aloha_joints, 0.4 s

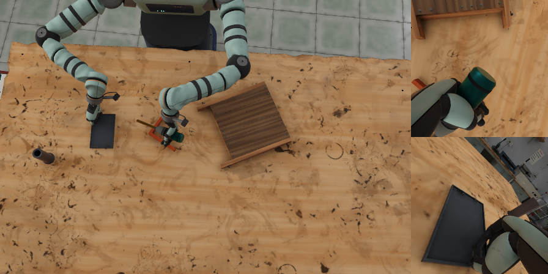R joints 70 73 -47 114 80 -107 116, 603 -290 6, 0 0 -100, 89 -45 0, 0, tips 15 33 90, 16 44 91, 5 36 58. L joints 108 37 -58 74 -144 98 0, 733 15 152, 83 -39 -39, 30 -27 92, 0, tips 11 -44 99, 17 -40 102, 4 -31 97. Torso joints 84. Base. Camera 1037 172 1466, -25 -1 -97, -4 100 1
[1.879, 0.637, -1.015, 1.293, -2.508, 1.717, -0.005, 0.00, 0.011, -0.044, 0.099, 0.017, -0.040, 0.102, 0.004, -0.031, 0.097, 1.228, 1.266, -0.812, 1.989, 1.388, -1.861, 2.022, 0.00, 0.015, 0.033, 0.090, 0.016, 0.044, 0.091, 0.005, 0.036, 0.058, 0.084, 0.000, 0.000, 0.000]

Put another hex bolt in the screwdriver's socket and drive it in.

[1.881, 0.637, -1.015, 1.290, -2.505, 1.720, -0.009, 0.00, 0.019, -0.056, 0.093, 0.017, -0.029, 0.097, 0.003, -0.028, 0.096, 1.318, 1.197, -0.865, 1.920, 1.476, -2.035, 2.238, 0.00, 0.015, 0.035, 0.090, 0.016, 0.043, 0.091, 0.005, 0.036, 0.058, 0.084, 0.000, 0.000, 0.000]
